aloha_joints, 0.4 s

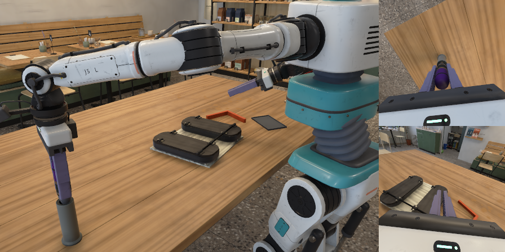R joints 82 30 -117 127 -5 -53 -85, 443 59 179, 63 63 -45, 71 -71 0, 7. L joints 76 104 -92 55 102 -78 -140, 171 790 150, 1 2 -100, 100 0 1, 32. Torso joints 386. Base. Camera -483 880 565, 76 -51 -40, -55 -83 0
[1.326, 1.819, -1.614, 0.967, 1.776, -1.359, -2.446, 0.25, 1.438, 0.526, -2.036, 2.217, -0.094, -0.928, -1.482, 0.06, 0.386, 0.000, 0.000, 0.000]

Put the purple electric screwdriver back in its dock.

[1.325, 1.813, -1.628, 0.959, 1.787, -1.358, -2.453, 0.00, 1.438, 0.526, -2.036, 2.218, -0.093, -0.928, -1.482, 0.07, 0.385, 0.000, 0.000, 0.000]
